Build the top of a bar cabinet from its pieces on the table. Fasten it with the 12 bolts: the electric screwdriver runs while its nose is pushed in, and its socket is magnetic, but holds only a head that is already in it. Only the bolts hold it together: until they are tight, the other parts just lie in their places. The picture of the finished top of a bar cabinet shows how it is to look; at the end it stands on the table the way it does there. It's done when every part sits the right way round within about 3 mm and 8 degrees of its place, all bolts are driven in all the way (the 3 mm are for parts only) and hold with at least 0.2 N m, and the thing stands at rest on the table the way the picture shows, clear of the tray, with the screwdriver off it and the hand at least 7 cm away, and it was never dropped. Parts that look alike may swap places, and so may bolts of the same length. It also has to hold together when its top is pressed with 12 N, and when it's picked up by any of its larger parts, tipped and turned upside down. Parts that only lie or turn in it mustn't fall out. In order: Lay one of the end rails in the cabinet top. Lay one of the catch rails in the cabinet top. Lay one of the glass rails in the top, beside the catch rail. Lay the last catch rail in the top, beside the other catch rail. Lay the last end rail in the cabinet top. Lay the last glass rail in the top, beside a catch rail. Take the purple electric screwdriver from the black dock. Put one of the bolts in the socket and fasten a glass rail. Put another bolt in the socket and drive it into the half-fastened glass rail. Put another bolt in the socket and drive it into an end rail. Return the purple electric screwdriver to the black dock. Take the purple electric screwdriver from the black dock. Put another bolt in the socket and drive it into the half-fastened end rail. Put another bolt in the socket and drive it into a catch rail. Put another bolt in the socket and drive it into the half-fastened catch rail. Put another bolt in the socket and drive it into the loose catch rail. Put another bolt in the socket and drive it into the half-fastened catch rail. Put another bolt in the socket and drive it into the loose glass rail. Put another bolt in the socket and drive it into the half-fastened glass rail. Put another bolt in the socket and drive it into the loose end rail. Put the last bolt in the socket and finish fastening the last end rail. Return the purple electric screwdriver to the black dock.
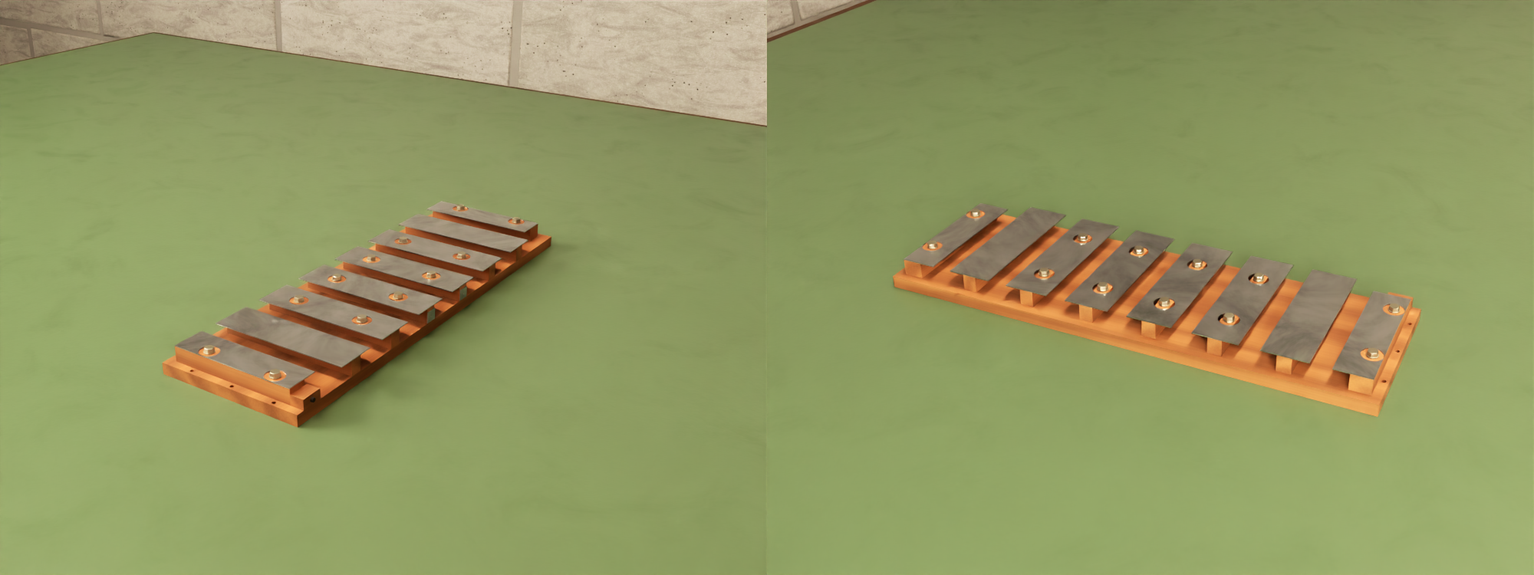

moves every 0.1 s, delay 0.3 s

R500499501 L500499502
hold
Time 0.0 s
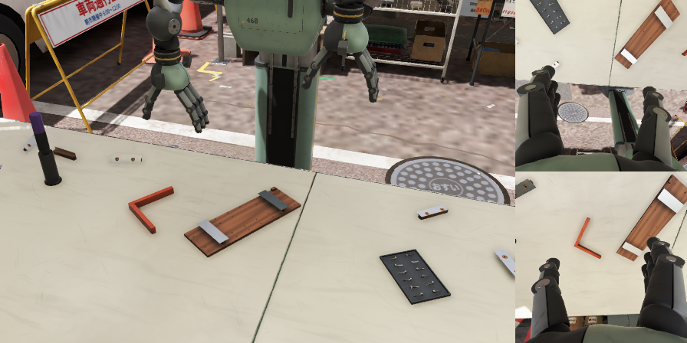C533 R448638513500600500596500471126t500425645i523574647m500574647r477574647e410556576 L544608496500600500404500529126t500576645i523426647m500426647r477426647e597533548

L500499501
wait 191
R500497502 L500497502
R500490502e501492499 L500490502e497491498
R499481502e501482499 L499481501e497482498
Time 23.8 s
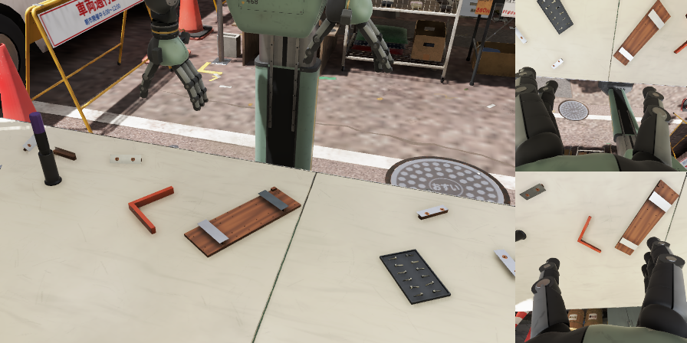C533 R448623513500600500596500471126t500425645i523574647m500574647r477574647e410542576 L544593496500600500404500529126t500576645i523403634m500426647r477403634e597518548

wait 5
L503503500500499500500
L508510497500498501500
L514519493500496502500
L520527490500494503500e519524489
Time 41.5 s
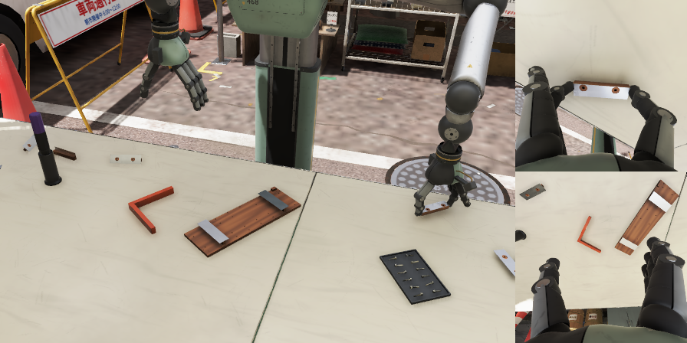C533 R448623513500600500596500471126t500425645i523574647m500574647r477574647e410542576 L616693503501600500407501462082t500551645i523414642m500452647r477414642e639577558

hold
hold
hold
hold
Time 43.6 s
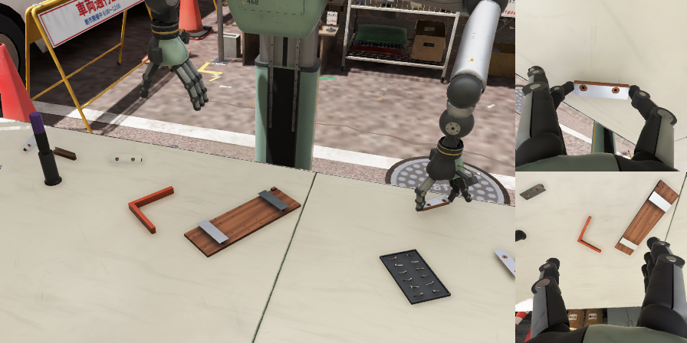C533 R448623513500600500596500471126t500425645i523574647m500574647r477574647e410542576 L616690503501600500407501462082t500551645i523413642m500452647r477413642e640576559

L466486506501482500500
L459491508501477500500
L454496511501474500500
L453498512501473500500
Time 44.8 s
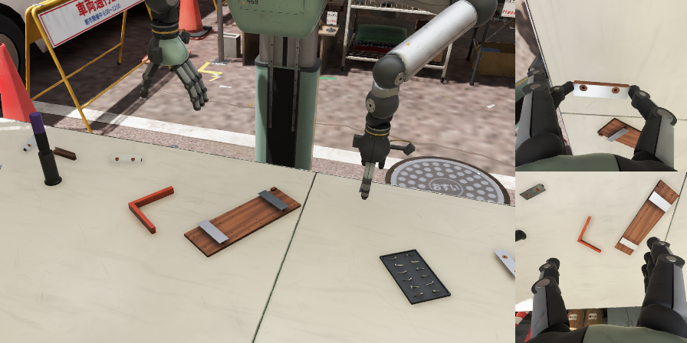C533 R448623513500600500596500471126t500425645i523574647m500574647r477574647e410542576 L566681511500600504478504402082t500551645i523413642m500452647r477413642e621577540

L452498510501473500500
L450499510502473500500
L451500510502473499500
L455502509501475499500
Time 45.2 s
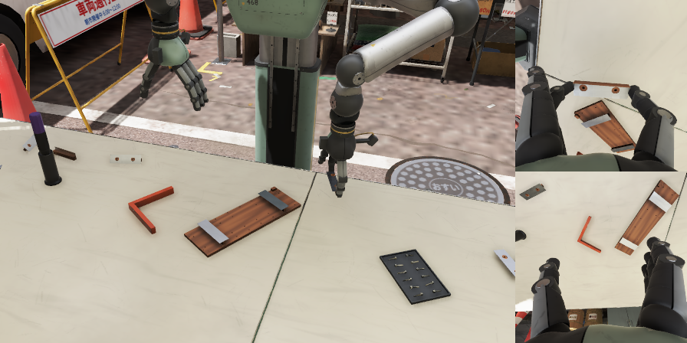C533 R448623513500600500596500471126t500425645i523574647m500574647r477574647e410542576 L545681514499600505519505402081t500551645i523413642m500452647r477413642e607580531

L462505507501479500500
L473510506501485500500e473508494
L483514504500491500500
L492516502500495500500
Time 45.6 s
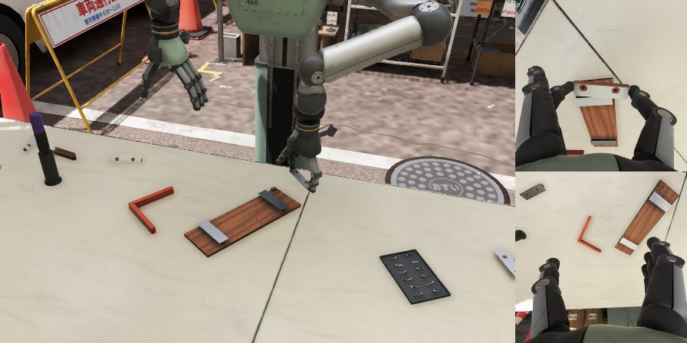C533 R447623513500600500596500471126t500425645i523574647m500574647r477574647e410542576 L525682517498600506555507416081t500551645i523413642m500452647r477413642e592584526

L499515501
L501512500
L500508500
L500503500
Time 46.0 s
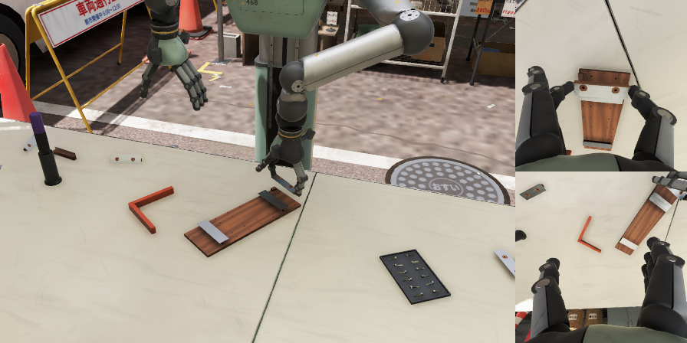C533 R447623513500600500596500471126t500425645i523574647m500574647r477574647e410542576 L518689518497600507565507424081t500551645i523413642m500452647r477413642e586588525

L500500501
hold
hold
hold
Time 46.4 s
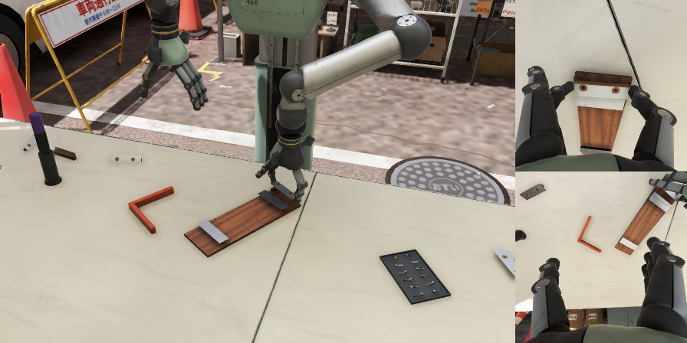C533 R447623513500600500596500471126t500425645i523574647m500574647r477574647e410542576 L518692518497600507565507424081t500551645i523413642m500452647r477413642e586589525

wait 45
L501501501
L501503501499499499500
L501504500
L501504500
L501505500
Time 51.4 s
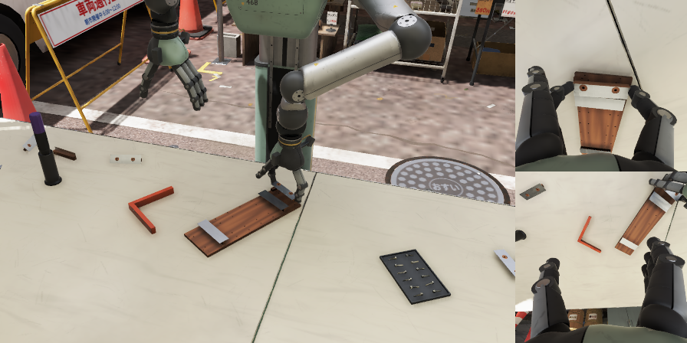C533 R447623513500600500596500471126t500425645i523574647m500574647r477574647e410542576 L518693518498600506565506425081t500551645i523413642m500452647r477413642e585590525

L500505500
L500503500
L500502500
L500499501
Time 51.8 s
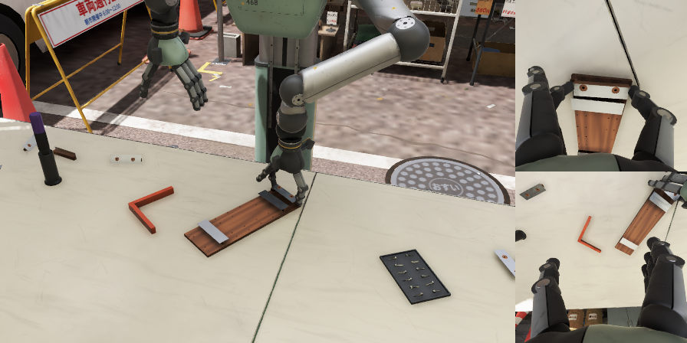C533 R447623513500600500596500471126t500425645i523574647m500574647r477574647e410542576 L519695518498600506565506425081t500551645i523413642m500452647r477413642e585591525

Lm500517499
Lm500518499
hold
hold
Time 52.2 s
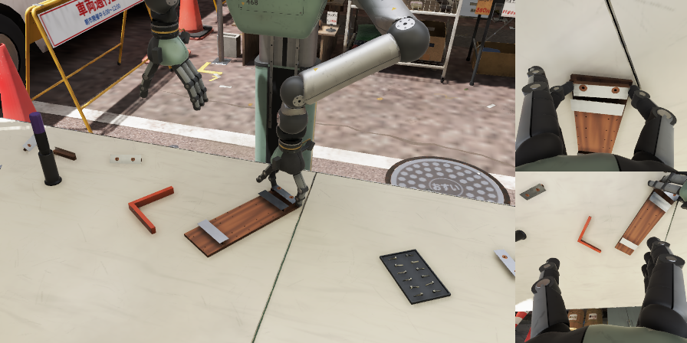C533 R447623513500600500596500471126t500425645i523574647m500574647r477574647e410542576 L519695517498600506565506425081t500551645i523413642m500452647r477413642e585591525

hold
hold
hold
hold
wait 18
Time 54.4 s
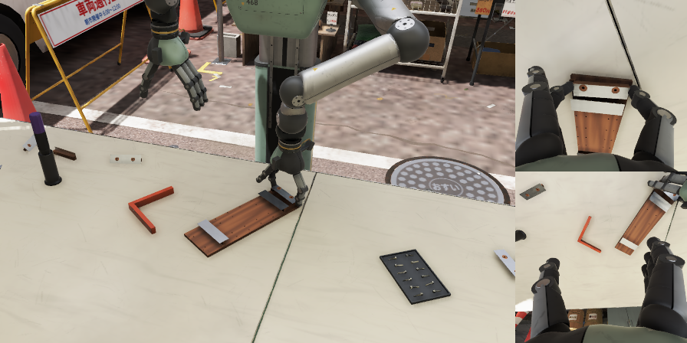C533 R447623513500600500596500471126t500425645i523574647m500574647r477574647e410542576 L519695517498600506565506425081t500551645i523413642m500452647r477413642e585591525

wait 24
L500499500501500498500
L499499499503500497500
L499501499
L500502500501500499500
L500499501500500500500m500517499
L501499501
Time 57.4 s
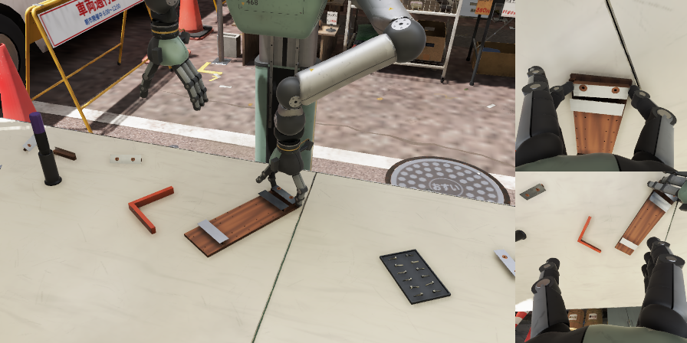C533 R447623513500600500596500471126t500425645i523574647m500574647r477574647e410542576 L518695517500600509566507425081t500551645i523413642m500452647r477413642e582591525

Lm500518499
hold
L500499501m500517499
hold
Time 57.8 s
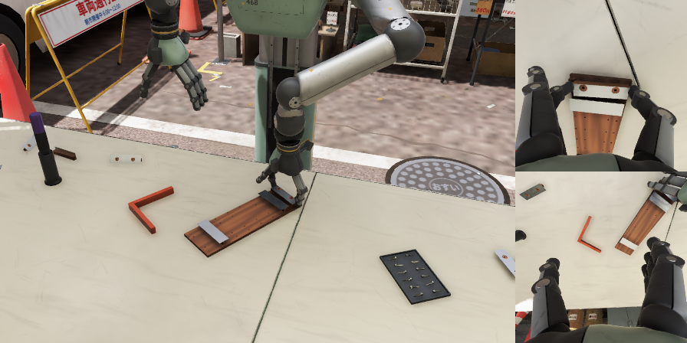C533 R447623513500600500596500471126t500425645i523574647m500574647r477574647e410542576 L519695517500600509566507425081t500551645i523413642m500452647r477413642e582591525

Lm500518499
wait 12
L500499501500500499500
hold
hold
L501501501
L501502501
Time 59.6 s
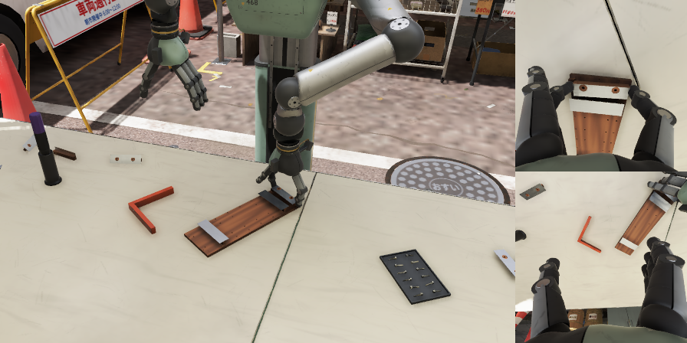C533 R447623513500600500596500471126t500425645i523574647m500574647r477574647e410542576 L518695517501600509566506425081t500551645i523413642m500452647r477413642e582591525

L500499501m500517499
hold
Lm500518499
hold
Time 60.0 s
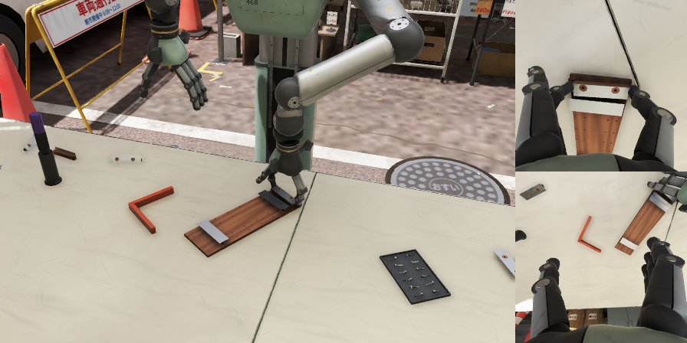C533 R447623514500600500596500471126t500425645i523574647m500574647r477574647e410542576 L519695517501600510566507425081t500551645i523413642m500452647r477413642e582591525

Lm500517499
hold
Lm500518499
hold
hold
Lm500517499
hold
Lm500518499
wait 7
L501499501
L501499501501500500500
hold
L500500502
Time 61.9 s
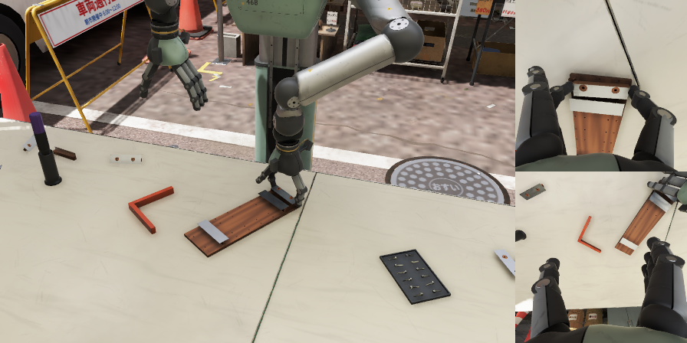C533 R447623513500600500596500471126t500425645i523574647m500574647r477574647e410542576 L519695517501600509566506425081t500551645i523413642m500452647r477413642e582591525

L500501502
L500501502m500517499
L500502501
L500499501
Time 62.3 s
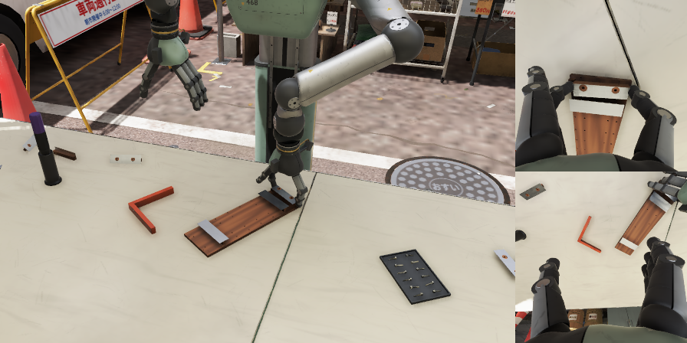C533 R447623513500600500596500471126t500425645i523574647m500574647r477574647e410542576 L519695517501599510566507425081t500551645i523413642m500452647r477413642e582591525

hold
Lm500518499
hold
Lm500517499
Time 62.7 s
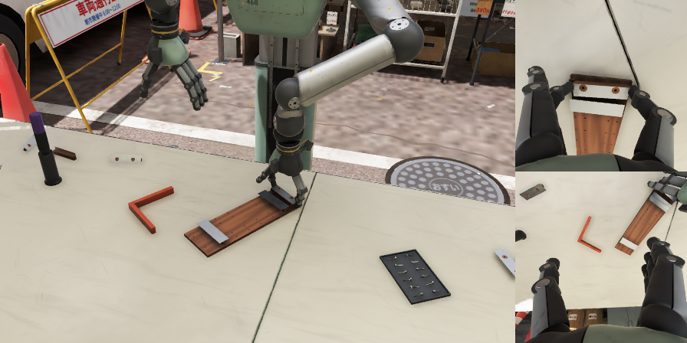C533 R447623513500600500596500471126t500425645i523574647m500574647r477574647e410542576 L519695517501599511566507425081t500551645i523413642m500452647r477413642e582591525

hold
Lm500518499
hold
Lm500517499
hold
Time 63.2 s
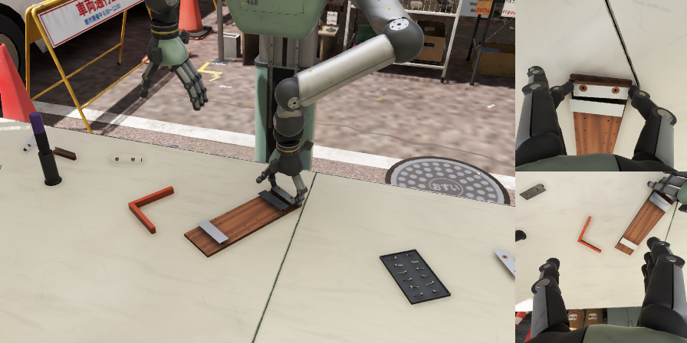C533 R447623513500600500596500471126t500425645i523574647m500574647r477574647e410542576 L519695517501599510566507425081t500551645i523413642m500452647r477413642e582591525

hold
Lm500518499
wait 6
Lt500493500i500499499m500510500r500499499
Lt500499500i500499500m500501500r500499500
Lt500501500m500499500
Li500499499r500499499
Lt500501500m500500501
Lt500501500i500501501m500499500r500501501
Lt500505500i500502502m500496500r500502502
Lt500508500i500492495m500493500r500492495
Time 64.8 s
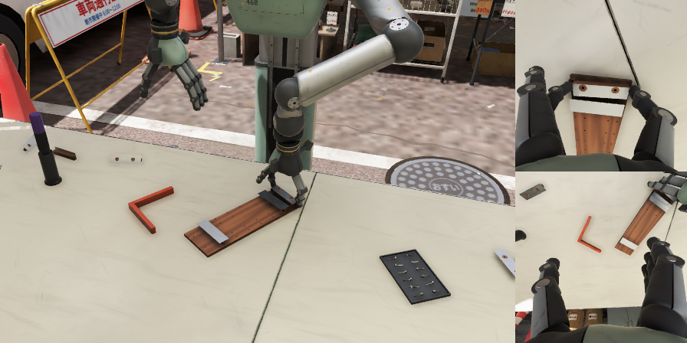C533 R447623513500600500596500471126t500425645i523574647m500574647r477574647e410542576 L519695517501599510566507425085t500552645i523414642m500450647r477414642e582591525

Lm500493500
Li500487490r500487490
hold
Li500494495r500494495
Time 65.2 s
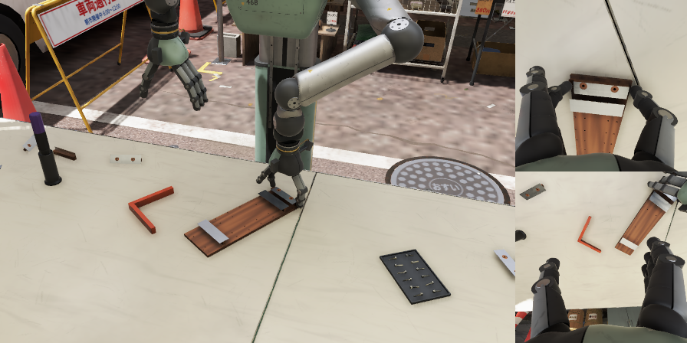C533 R447623513500600500596500471126t500425645i523574647m500574647r477574647e410542576 L519695517501599510566507425095t500557645i523410640m500445647r477410640e582591525

hold
Li500496497r500496497
L500498501
L501496501
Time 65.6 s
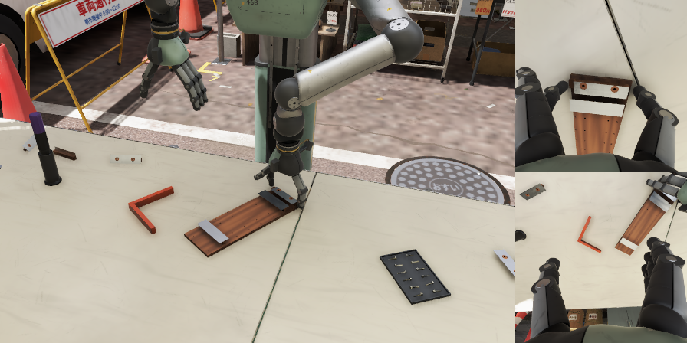C533 R447623513500600500596500471126t500425645i523574647m500574647r477574647e410542576 L519695517501599510566507425101t500560645i523404635m500442647r477404635e582591525

L501492501i500496496r500496496
L500487502i500496496r500496496
L500484502
L500483501
L500485500e497486497
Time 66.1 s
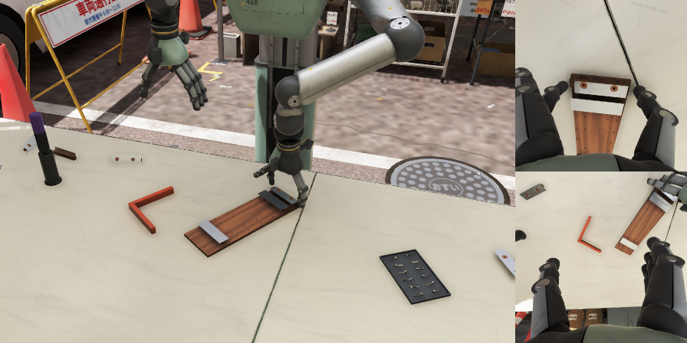C533 R447623513500600500596500471126t500425645i523574647m500574647r477574647e410542576 L519693517501599510566507425101t500560645i523401633m500442647r477401633e583590525

L499488501
L499492501e496490498
hold
hold
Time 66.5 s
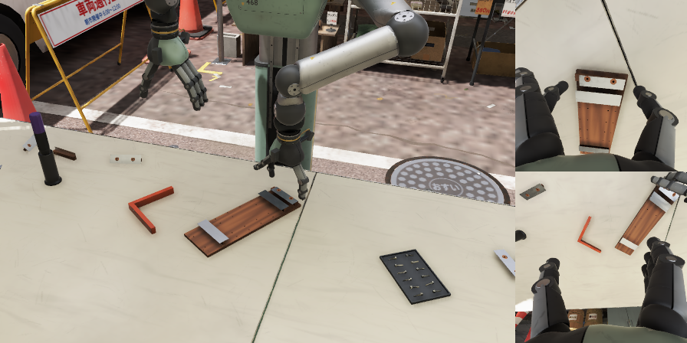C533 R447623513500600500596500471126t500425645i523574647m500574647r477574647e410542576 L519687517501599510566507425101t500560645i523402633m500442647r477402633e583585524

hold
hold
hold
hold
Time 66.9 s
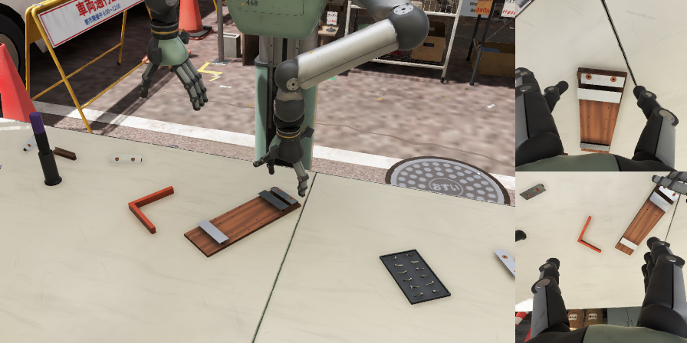C533 R447623513500600500596500471126t500425645i523574647m500574647r477574647e410542576 L518685517501599510566507425101t500560645i523402633m500442647r477402633e583583524

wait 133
B500502500
B500511500
B500525500
B500540500
B500550500
B500555500
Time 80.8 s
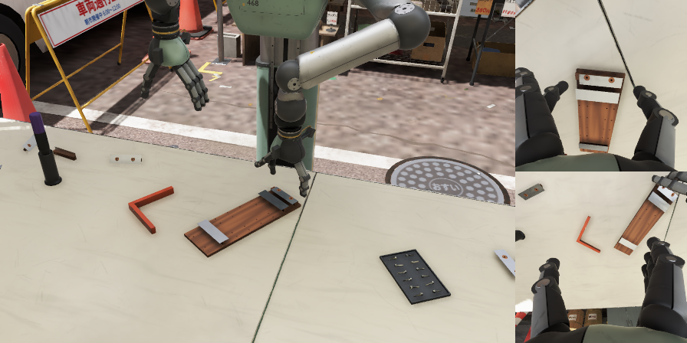C533 R450623512501600500596499471126t500425645i523574647m500574647r477574647e415542575 L522685516502599510566506425101t500560645i523402633m500442647r477402633e587583522

B500554501
B500547500
B500537500
B500523500
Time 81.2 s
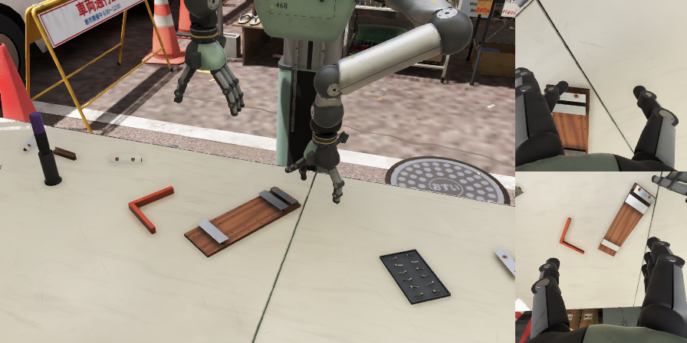C533 R473623506500600500596501471126t500425645i523574647m500574647r477574647e432542569 L543686510501599511566507425101t500560645i523402633m500442647r477402633e604583517

hold
hold
hold
hold
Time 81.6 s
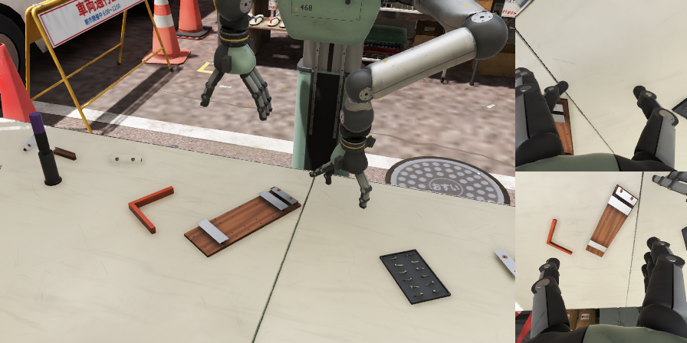C533 R486623502499600500596501471126t500425645i523574647m500574647r477574647e448542565 L557686506501599511566507425101t500560645i523402633m500442647r477402633e620583512

hold
hold
hold
hold
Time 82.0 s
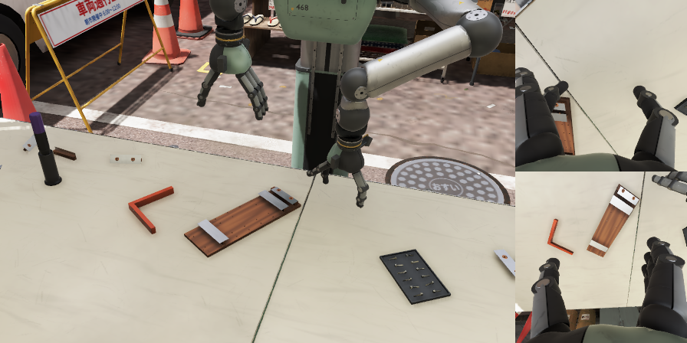C533 R484623502500600500596500471126t500425645i523574647m500574647r477574647e448542565 L555685506501599510566507425101t500560645i523402633m500442647r477402633e620583512

hold
hold
hold
hold
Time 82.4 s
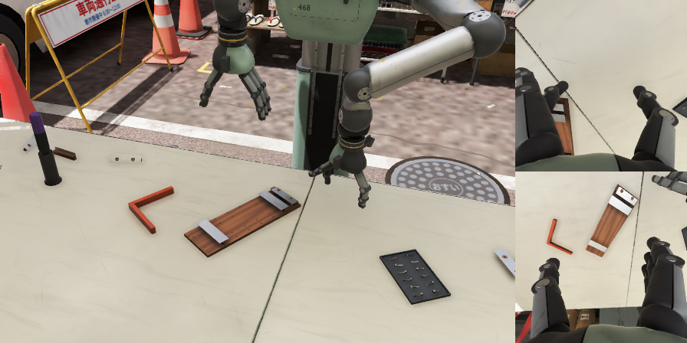C533 R485623502500600500596500471126t500425645i523574647m500574647r477574647e448542565 L556685506501599510566507425101t500560645i523402633m500442647r477402633e620583512

hold
hold
hold
hold
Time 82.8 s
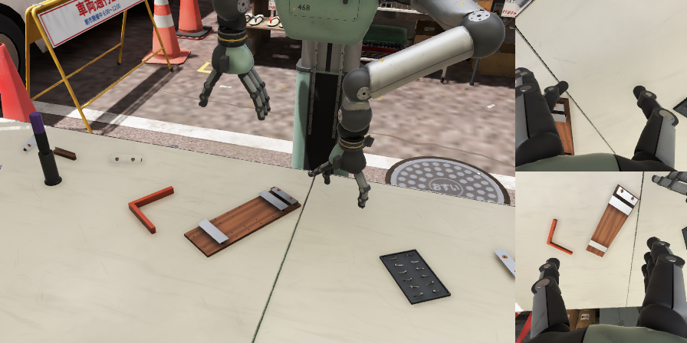C533 R485623502500600500596500471126t500425645i523574647m500574647r477574647e448542565 L556685506501599510566507425101t500560645i523402633m500442647r477402633e620583512

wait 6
Lt500501500m500498500
L503497500t500505500m500495500
L507495499500501500500
L515493496499503500500
L525492493499505501500
L535493490499506501500
L541495488499508501500
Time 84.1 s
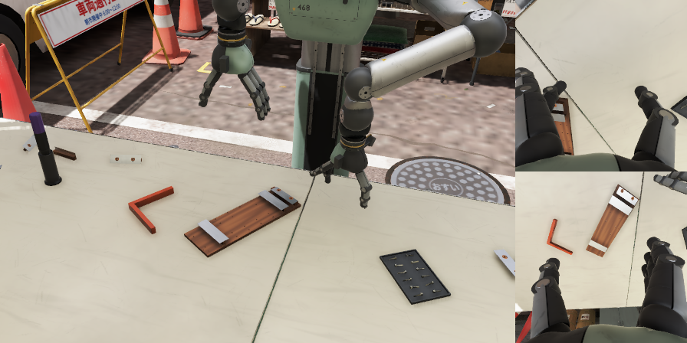C533 R485623502500600500596500471126t500425645i523574647m500574647r477574647e448542565 L558684505501599510565507424109t500564645i523402633m500438647r477402633e623582513

L543495486499508501500
L544495485498508501500
L544496485498508500500e529491512
Re502501498 L545496485499509500500
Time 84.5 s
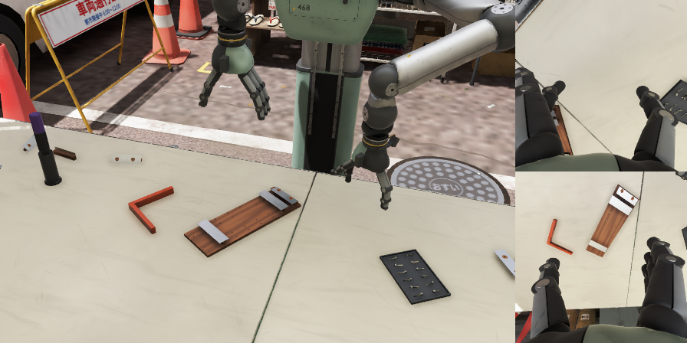C533 R485623502500600500596500471126t500425645i523574647m500574647r477574647e448542565 L571682501501600509558507419111t500565645i523402633m500437647r477402633e634580516

L544495484499509501500e526495514
L545496483498508501500
L548499484498508500500
L547495483498509500500
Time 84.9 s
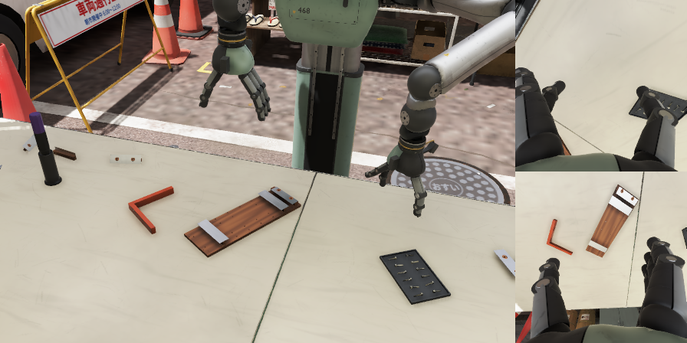C533 R485622502500600500596500471126t500425645i523574647m500574647r477574647e448542565 L593680493500600506545506411111t500565645i523402633m500437647r477402633e651575524

L545494484498509500500
L542495486498508500500
L540497487498508500500
L535499488499507500500
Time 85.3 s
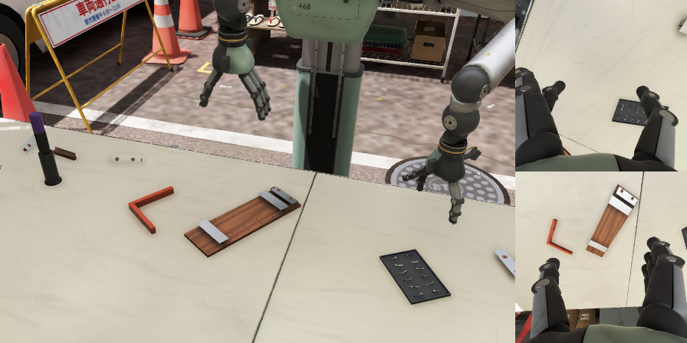C533 R485623502500600500596500471126t500425645i523574647m500574647r477574647e448542564 L614679486500600504533504406111t500565645i523402633m500437647r477402633e662574532

L528503490499505500500e503498502
L519507493499504499500
L510509497499502499500
L503508500
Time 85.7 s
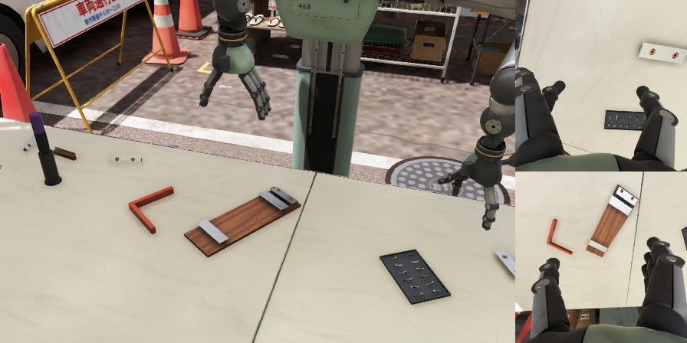C533 R485623502500600500596500471126t500425645i523574647m500574647r477574647e448542565 L631678480499600502522502402111t500565645i523402633m500437647r477402633e667574536

L500504502
L499501502
hold
hold
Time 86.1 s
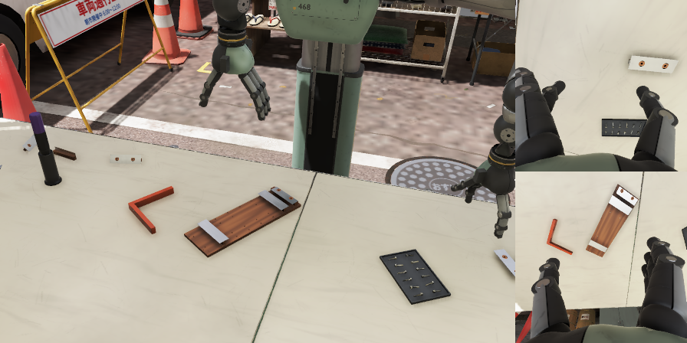C533 R485623502500600500596500471126t500425645i523574647m500574647r477574647e448542565 L635682479500600502519501402111t500565645i523402633m500437647r477402633e666575535

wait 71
L500499501
L501500498
L503502494
L505505489
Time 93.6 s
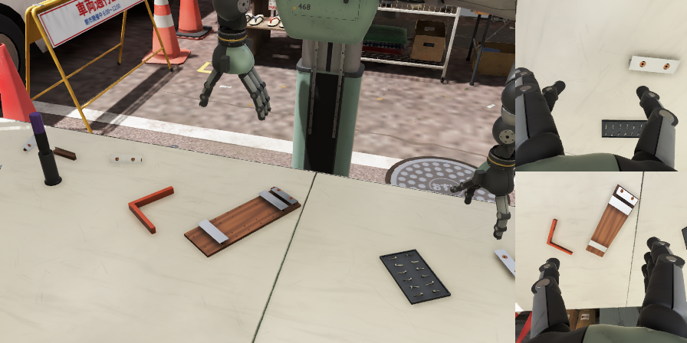C533 R485623502500600500596500471126t500425645i523574647m500574647r477574647e448542565 L635683479500600501519501402111t500565645i523402633m500437647r477402633e666575535

L507508483
L509510478499501500500
L511510475
L512510474
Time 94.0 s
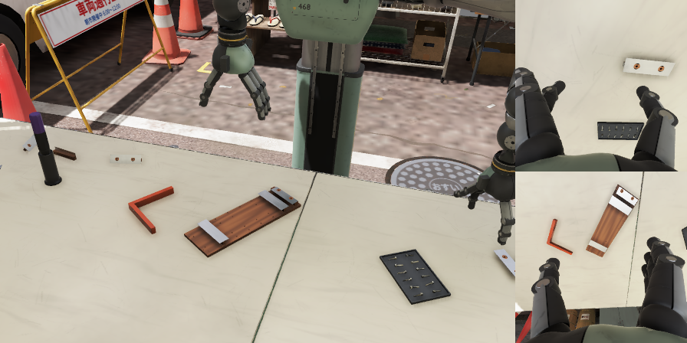C533 R485623502500600500596500471126t500425645i523574647m500574647r477574647e448542565 L638685473500600502519501402111t500565645i523402633m500437647r477402633e663576532

L513510475
L511511478
L509513482
L507512487
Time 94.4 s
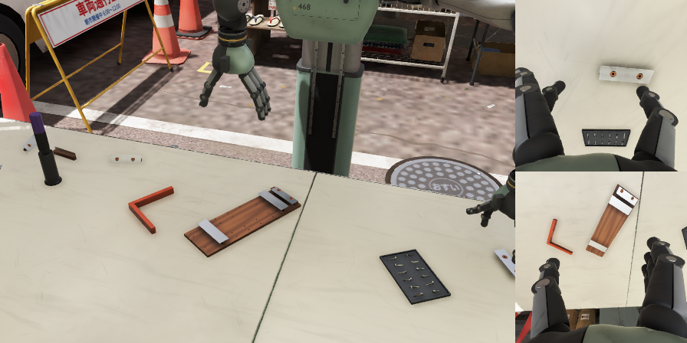C533 R485623502500600500596500471126t500425645i523574647m500574647r477574647e448542565 L644691462500600501519501402111t500565645i523402633m500437647r477402633e653581525

L505509491499501500500
L502506496
L500503500
L499501502
